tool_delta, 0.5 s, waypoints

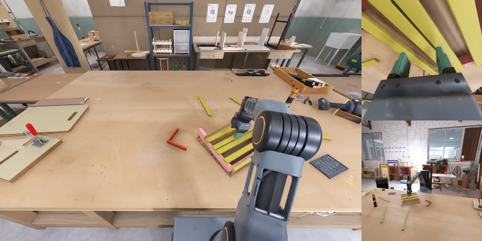R 311 517 521, -4 99 11, -4 11 -99, 60. Base. Camera 1383, 0 65 76, 100 0 0

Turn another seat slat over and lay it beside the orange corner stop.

R489467501512491569500 B500500500
